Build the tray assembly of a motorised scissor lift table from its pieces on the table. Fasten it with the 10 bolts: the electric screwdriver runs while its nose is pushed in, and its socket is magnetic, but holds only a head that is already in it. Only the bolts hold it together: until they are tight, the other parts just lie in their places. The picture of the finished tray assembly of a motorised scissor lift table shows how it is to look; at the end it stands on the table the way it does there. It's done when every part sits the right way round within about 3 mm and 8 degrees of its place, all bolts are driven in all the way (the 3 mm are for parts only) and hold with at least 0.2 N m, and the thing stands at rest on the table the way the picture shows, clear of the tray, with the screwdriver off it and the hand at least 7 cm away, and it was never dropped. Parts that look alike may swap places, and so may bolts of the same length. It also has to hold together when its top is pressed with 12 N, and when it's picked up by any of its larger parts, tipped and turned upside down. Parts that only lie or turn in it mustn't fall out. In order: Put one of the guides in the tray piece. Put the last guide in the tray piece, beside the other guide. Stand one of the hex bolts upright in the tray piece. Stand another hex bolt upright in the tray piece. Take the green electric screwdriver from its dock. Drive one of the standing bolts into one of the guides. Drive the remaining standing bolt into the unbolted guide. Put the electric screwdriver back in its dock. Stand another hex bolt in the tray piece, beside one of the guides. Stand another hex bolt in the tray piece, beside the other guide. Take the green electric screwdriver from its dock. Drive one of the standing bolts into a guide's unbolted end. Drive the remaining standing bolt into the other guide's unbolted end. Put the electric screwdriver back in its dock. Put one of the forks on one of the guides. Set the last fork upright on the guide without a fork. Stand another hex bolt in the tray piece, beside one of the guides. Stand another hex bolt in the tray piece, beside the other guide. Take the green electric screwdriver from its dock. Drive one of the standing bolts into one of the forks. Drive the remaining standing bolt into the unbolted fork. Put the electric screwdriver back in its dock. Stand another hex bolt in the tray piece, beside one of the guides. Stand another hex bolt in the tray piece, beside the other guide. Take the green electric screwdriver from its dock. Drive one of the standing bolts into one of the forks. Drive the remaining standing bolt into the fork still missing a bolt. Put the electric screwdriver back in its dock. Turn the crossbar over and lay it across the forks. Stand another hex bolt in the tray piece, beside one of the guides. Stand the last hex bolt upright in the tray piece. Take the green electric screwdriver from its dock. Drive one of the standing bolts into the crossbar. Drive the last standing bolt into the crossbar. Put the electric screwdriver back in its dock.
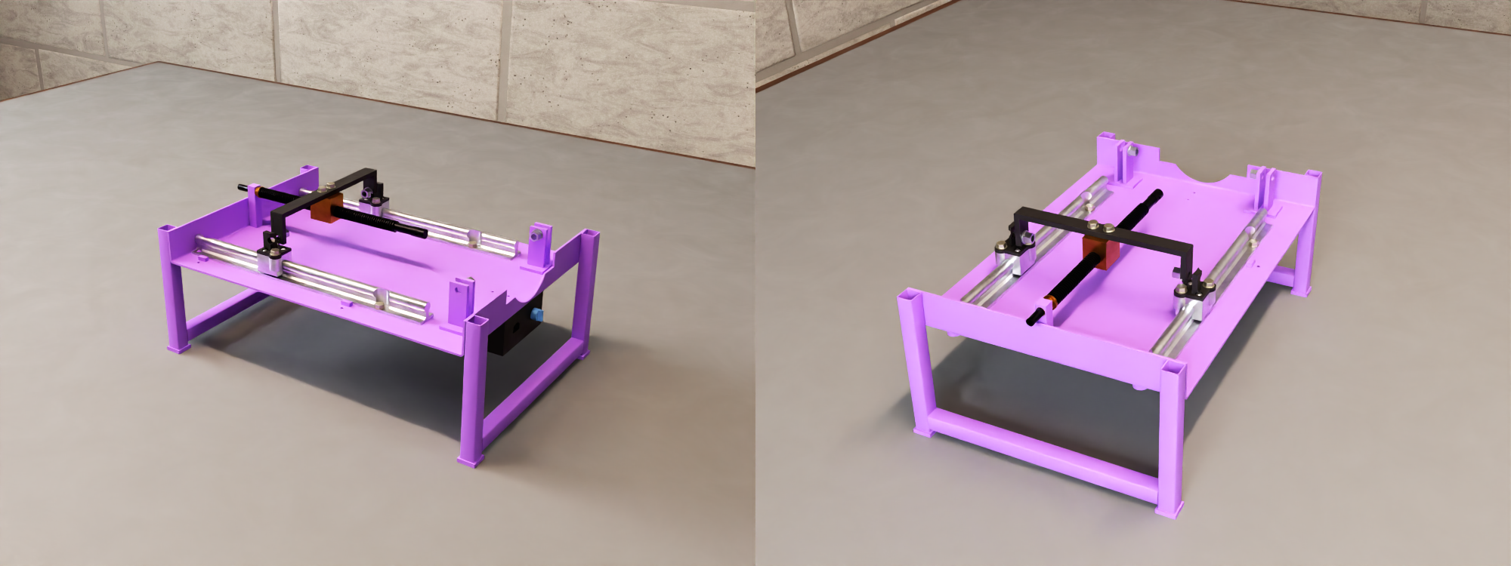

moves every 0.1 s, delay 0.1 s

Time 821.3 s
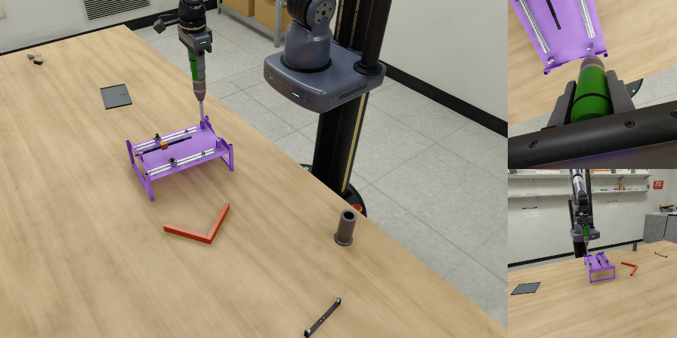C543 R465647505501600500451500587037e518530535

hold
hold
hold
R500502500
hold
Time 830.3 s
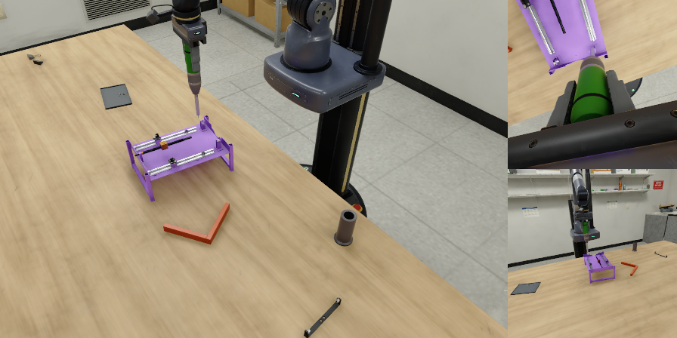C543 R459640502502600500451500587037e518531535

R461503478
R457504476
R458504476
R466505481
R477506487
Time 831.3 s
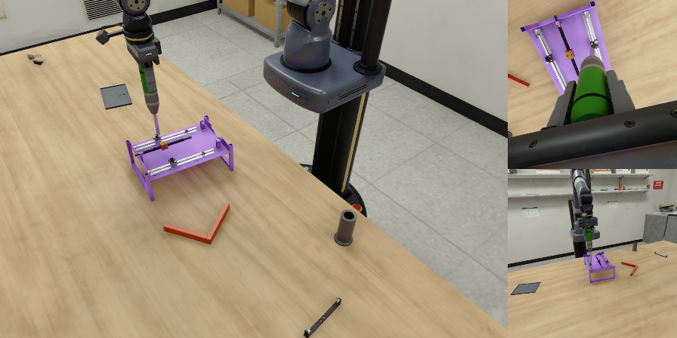C543 R434646488501600500451500587037e497543523

hold
hold
hold
hold
hold
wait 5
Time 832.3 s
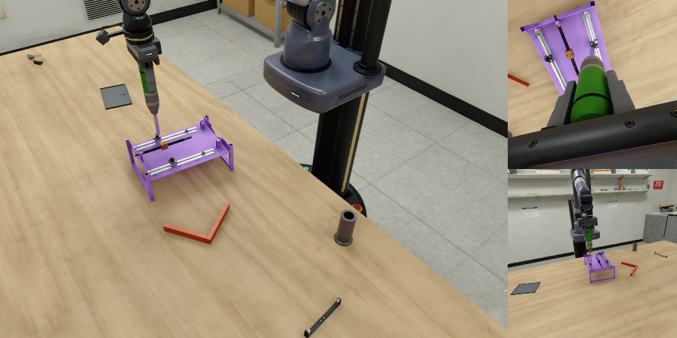C543 R434646488501600500451500587037e497543523

hold
hold
hold
hold
hold
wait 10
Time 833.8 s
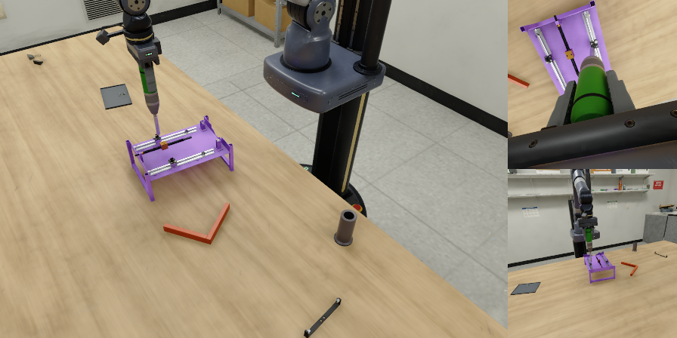C543 R434646488501600500451500587037e497543523

hold
hold
hold
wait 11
R501499501
R501500502
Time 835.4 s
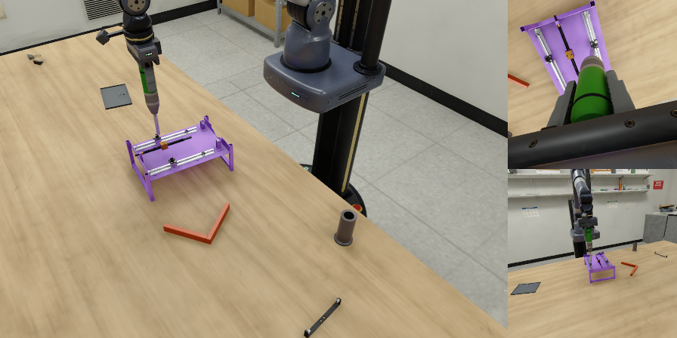C543 R434646488501600500451500587037e497543523

R502501502
R501501501
R501501501
R501501501
R501501501
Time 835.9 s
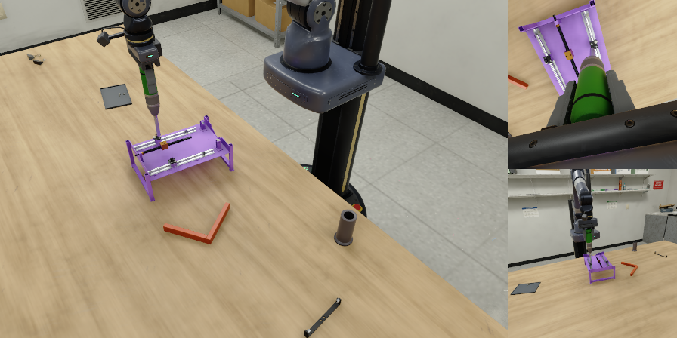C543 R435647488501600500451500587037e497544523

R501501501
R500501501
R500500501
R501498501
hold
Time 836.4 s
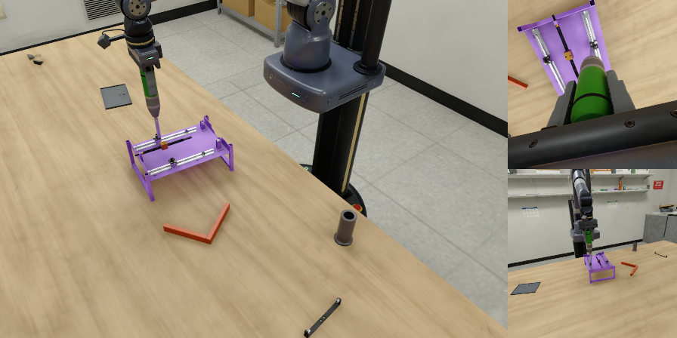C543 R434648488502600500451501587037e496544523

hold
hold
hold
hold
hold
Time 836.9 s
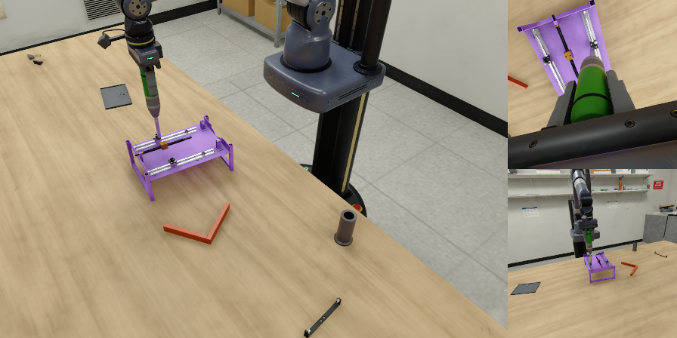C543 R435648488501600500451500587037e497544523

hold
hold
hold
hold
hold
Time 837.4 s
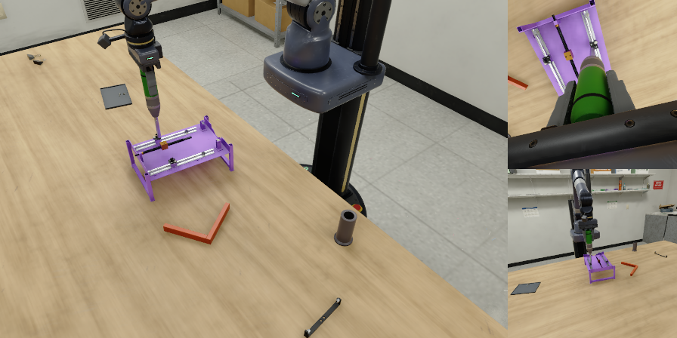C543 R435648488501600500451500587037e497544523

hold
R500499501
R500500501
R501501501
R501503501
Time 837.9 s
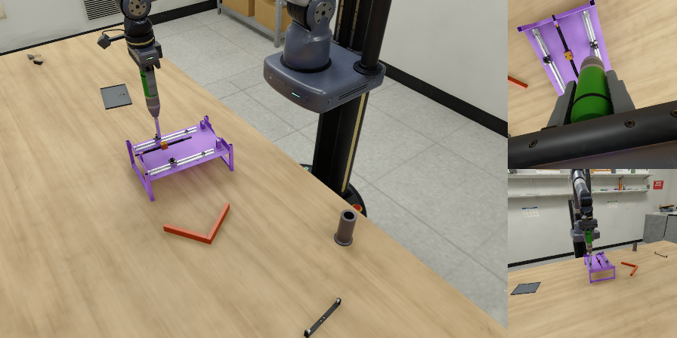C543 R434648488502600500451501587037e496544523

R500503501
R500503501
hold
hold
hold
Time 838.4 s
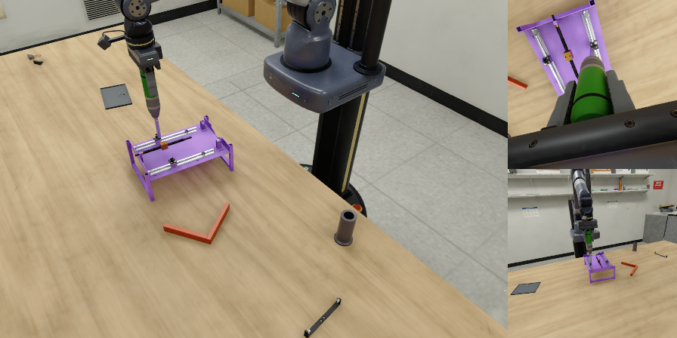C543 R434649488502600500451501587037e496545523

R501503501
hold
hold
hold
hold
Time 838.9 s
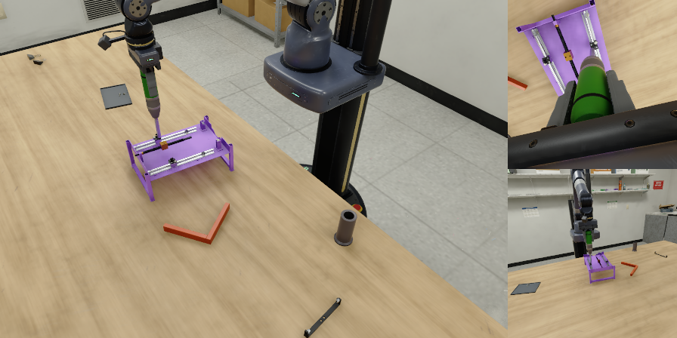C543 R435649488501600500451501587037e496545523

hold
R501503501
hold
hold
hold
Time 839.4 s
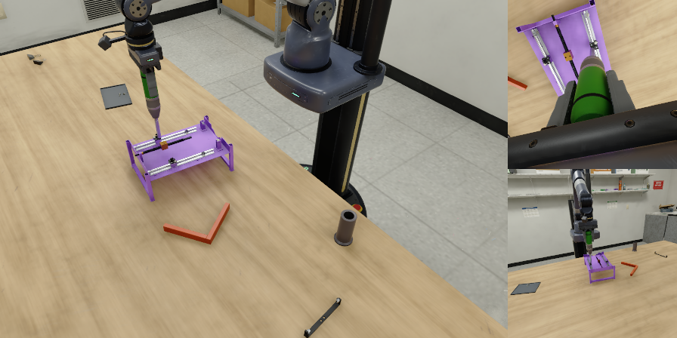C543 R435649488501600500451500587037e496545523

hold
hold
hold
hold
hold
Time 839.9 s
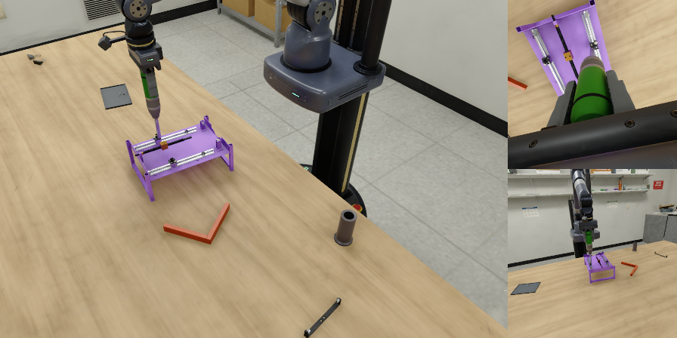C543 R435649488501600500451500587037e496545523

R501503500
hold
hold
R501503501
hold
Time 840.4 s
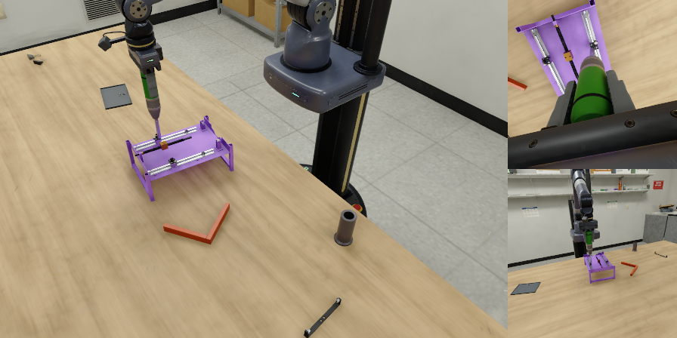C543 R435650488501600501451500587037e496545523

hold
hold
R500503501
hold
hold
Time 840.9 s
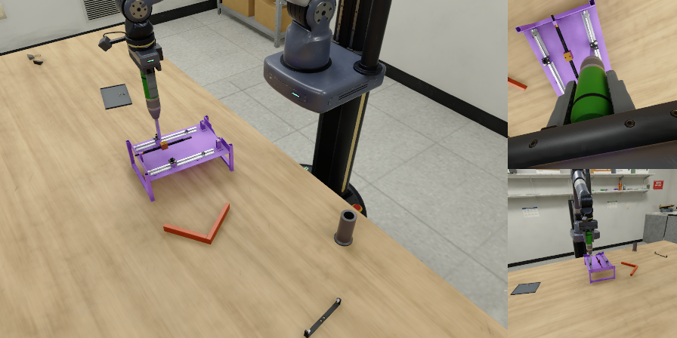C543 R435650488501600500451500587037e496545523

hold
R501503501
hold
R501503501
hold
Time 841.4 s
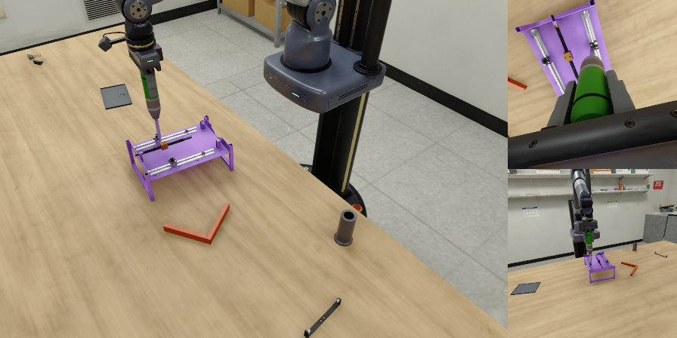C543 R435650488501600500451500587037e496545523

hold
hold
hold
hold
hold
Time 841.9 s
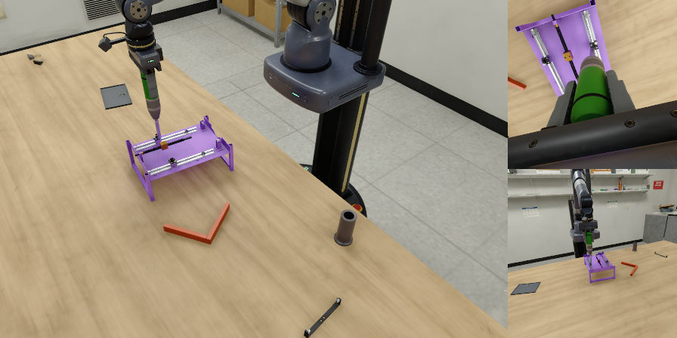C543 R435650488501600500450500587037e496545523

hold
hold
hold
R500503501
hold
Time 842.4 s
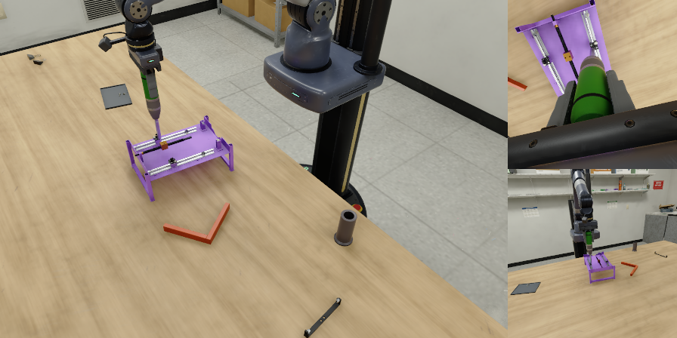C543 R435650488501600500451500587037e496545523

hold
hold
hold
hold
hold
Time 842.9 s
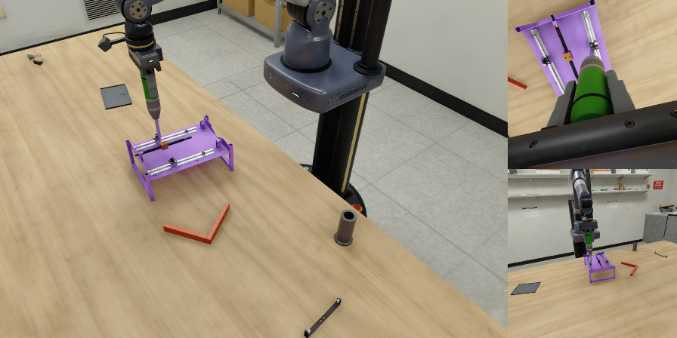C543 R435650488502600500451501587037e496545523

hold
hold
hold
R500500501501498500500
R500497501501495500500
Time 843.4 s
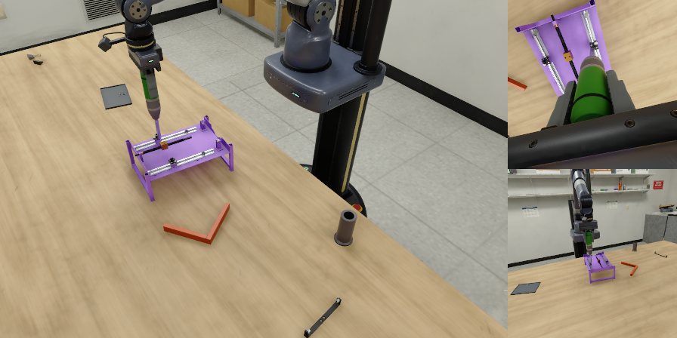C543 R434650488502600500450501587037e496545523

R501496501500496500500
R501496502
R501495501
hold
hold
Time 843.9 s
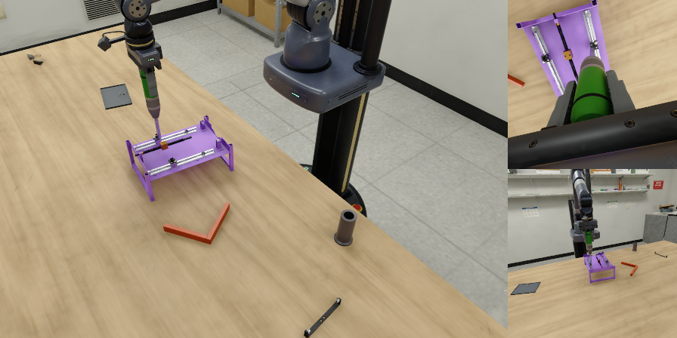C543 R434649488502600500447501585037e496544523

hold
R500498501
hold
hold
R501498501
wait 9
R501496501
R501493501
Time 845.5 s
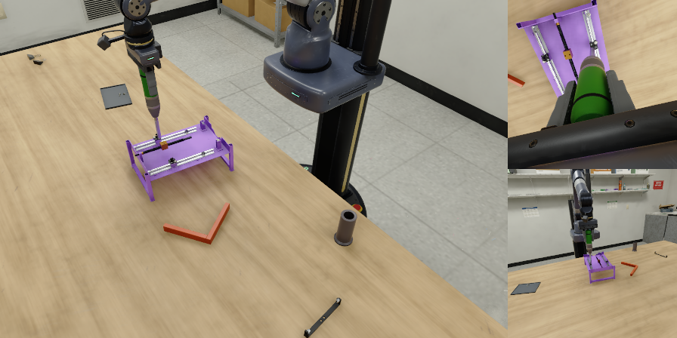C543 R434648488502600501447500585037e496544523

R500488500
R499485500
R495489502
R490496504
R490501504
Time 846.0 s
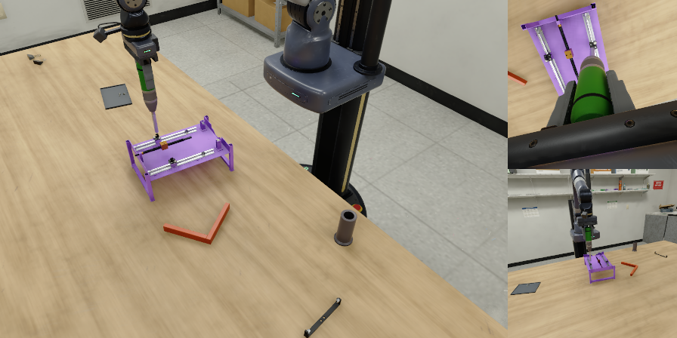C543 R432644489502600501447500585037e496544524

R493501503
R497500502
hold
hold
hold
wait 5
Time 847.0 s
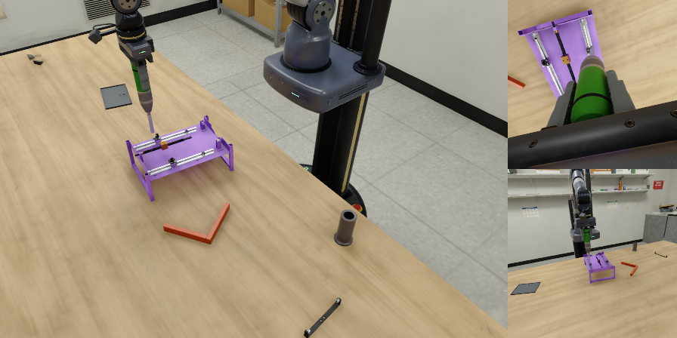C543 R430645489502600501447500585037e495545524

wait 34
R501499501
R502500500
R502502500
R502503501
R502503502
R502503502
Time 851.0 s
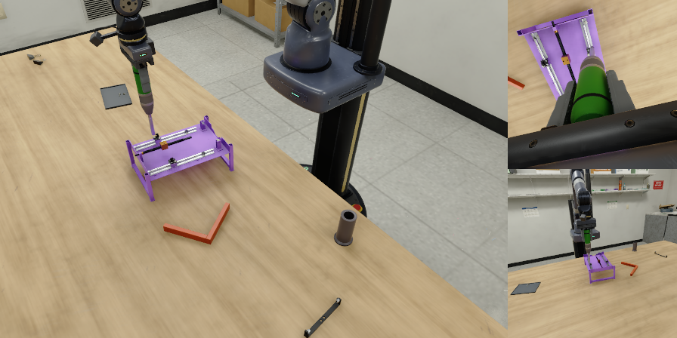C543 R430647489502600501447500585037e494546523

R501503501
R501503500
R501503500
R501503501
R501504501
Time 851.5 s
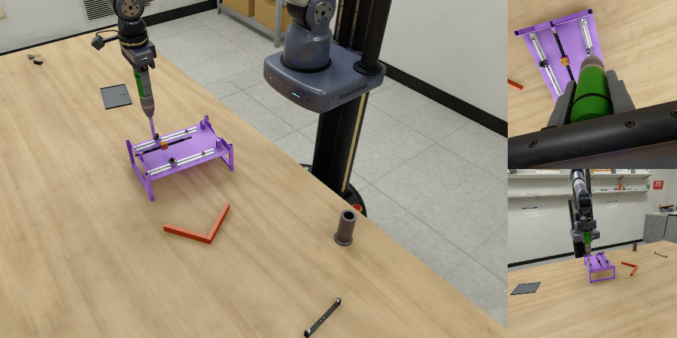C543 R430649489501600501447500585037e494546523

R501504501
R500504501
hold
hold
hold
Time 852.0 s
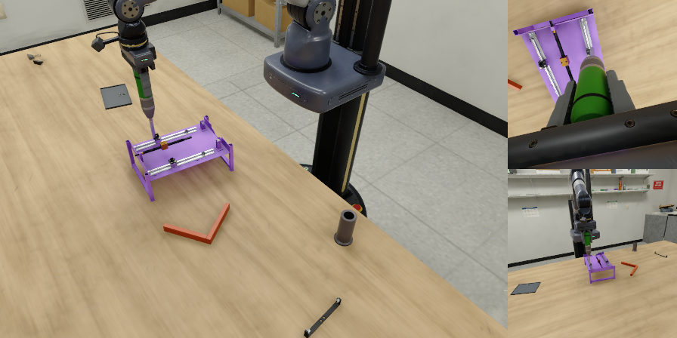C543 R430650489502600501446500584037e493547523

hold
hold
hold
R501503500
hold
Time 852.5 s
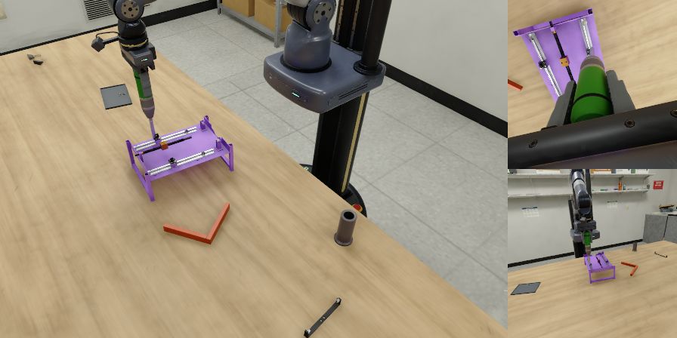C543 R430650489502600501447500585037e493547523

hold
hold
hold
hold
hold
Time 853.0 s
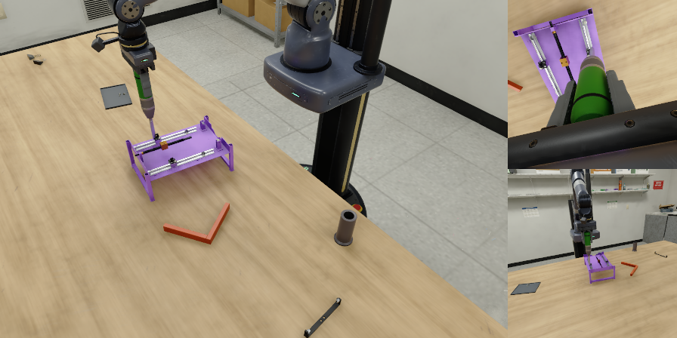C543 R430650489502600501447500585037e493547522

hold
R501499501500497500500
R501496501500494500500
R501496501
R501495501
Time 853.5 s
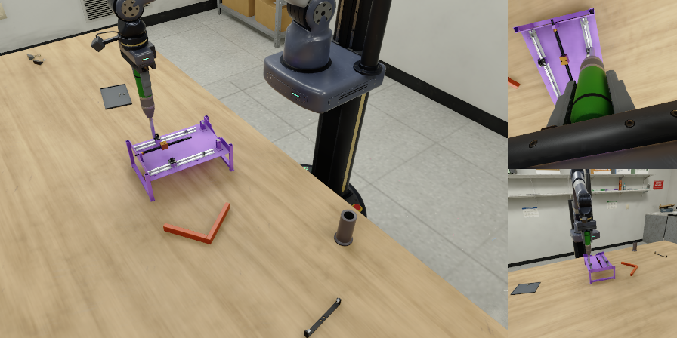C543 R430649489502600501442500582037e494547523

hold
R501495501
hold
hold
hold
hold
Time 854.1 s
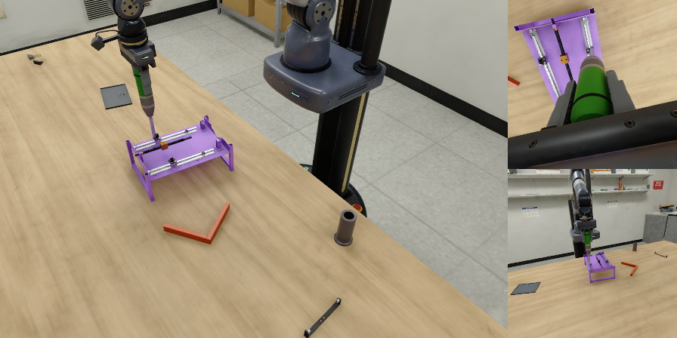C543 R430648489502600501442500582037e494546523

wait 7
R500496501
R500494501
R501490501
R503486501
R508484500
R515486499
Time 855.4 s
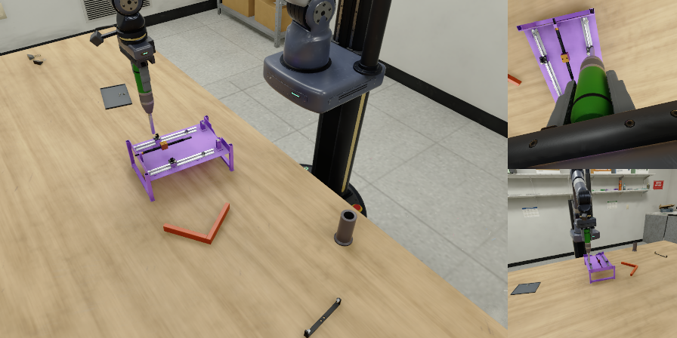C543 R431644489502600501442500582037e496544524

R524488498
R533491497
R542493495
R548496494
R550498494
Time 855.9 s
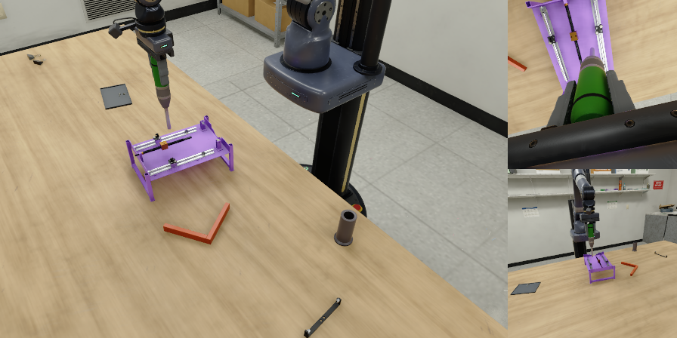C543 R448640486501600501442500582037e509536526

R551498494
R548500494
R545504494
R535505495
R521503498
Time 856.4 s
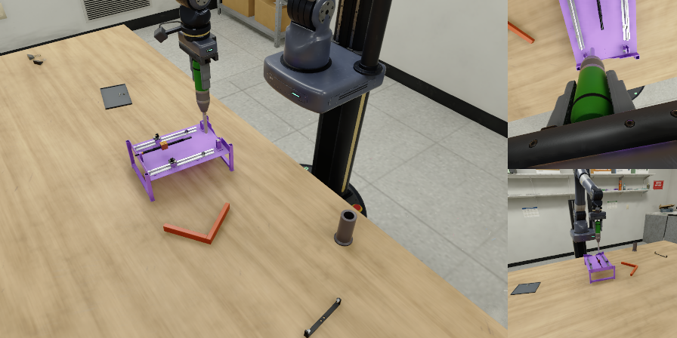C543 R474642482501600501442500582037e522531528

R509501500
hold
hold
hold
hold
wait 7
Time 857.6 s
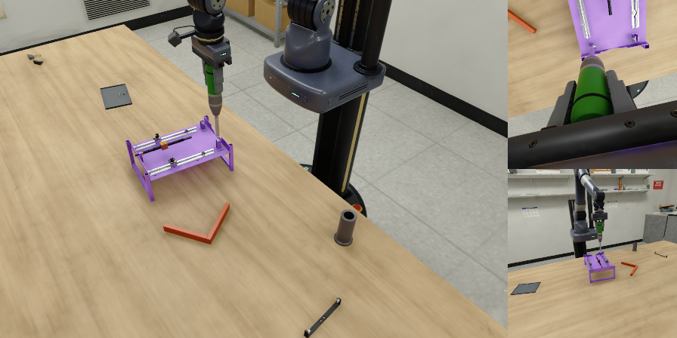C543 R478642482502600501442500582037e523530528

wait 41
R501499500
R502501499
R502503500
R501504500
R500504501
R500504501
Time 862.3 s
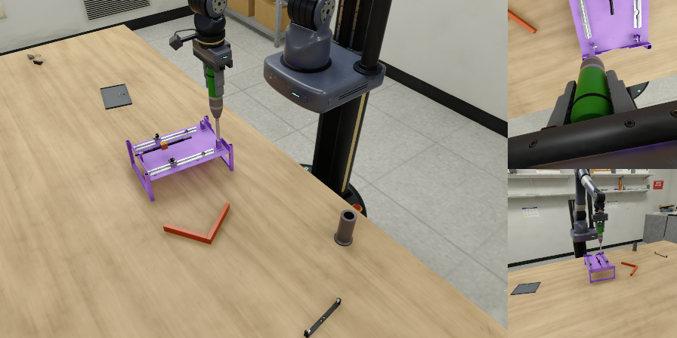C543 R478645481502600501442500582037e522531527

R500503501
R500502501
R500503501
R500504501
hold
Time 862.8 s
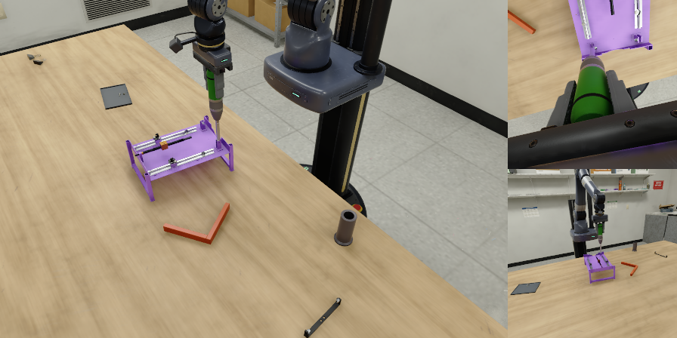C543 R478646481501600501442500582037e521531526

hold
hold
R500502500
R499502500
hold
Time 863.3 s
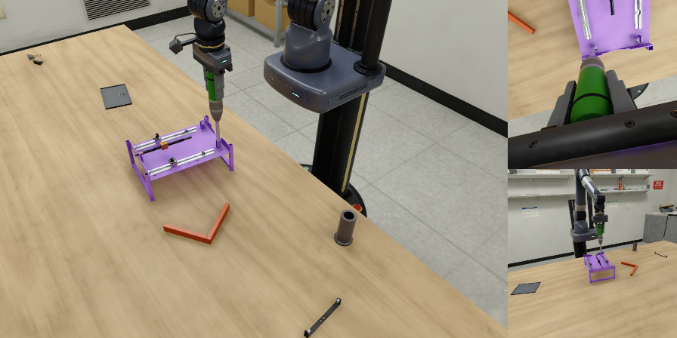C543 R478647481502600501442500582037e521532526

R501501501
hold
hold
R500501501
R500499501
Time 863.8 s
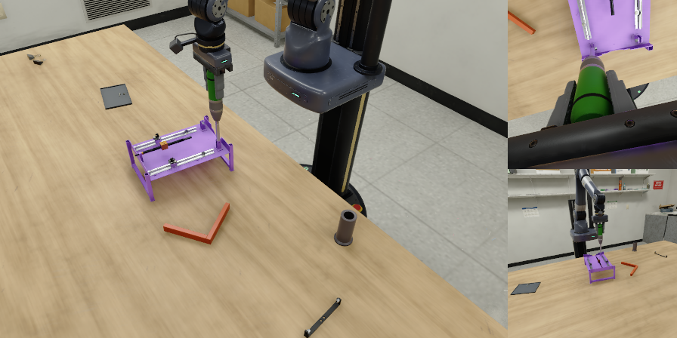C543 R478647481501600501442500582037e521532526

R500497501
R501493501
R501486500
R500481500
R500481501
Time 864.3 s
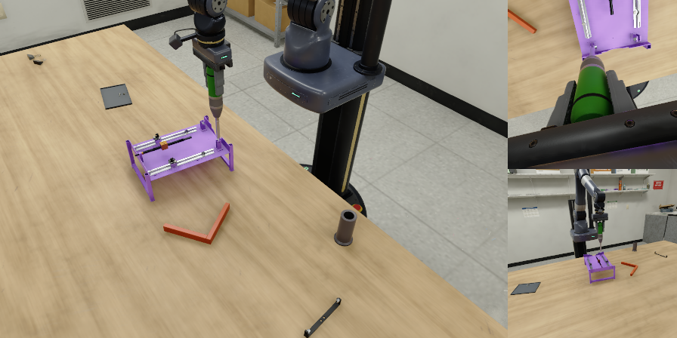C543 R478642481502600501442500582037e523530528

R500486502
R500493501
hold
R500498501
hold
hold
